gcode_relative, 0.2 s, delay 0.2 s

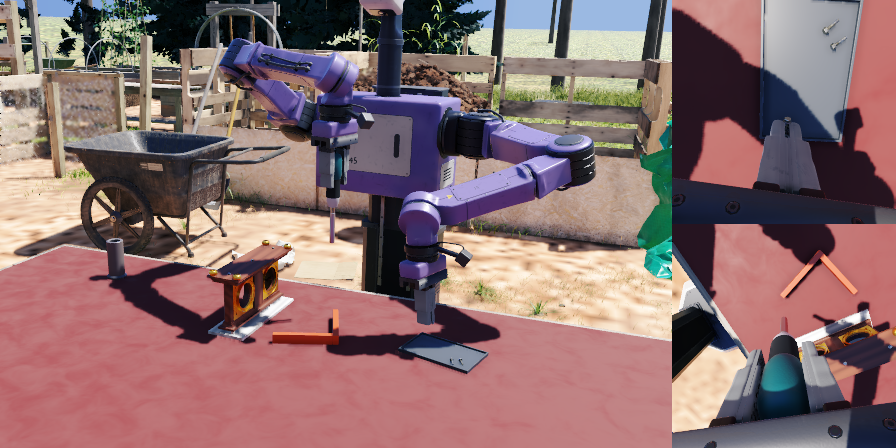R 444 49 307, 0 0 -100, 98 -18 0, 35. L 460 271 55, 2 12 -99, 96 -29 -2, 2. Base. Camera 1642 650 593, -86 -43 -27, -45 89 2

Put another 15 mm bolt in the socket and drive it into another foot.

T1 G91 G1 X0.4 Y1.8 Z-0.1 A0.0 B0.0 C0.0 S24.8
T2 G91 G1 X-0.4 Y-6.8 Z5.7 A3.7 B-0.3 C7.3 S4.3
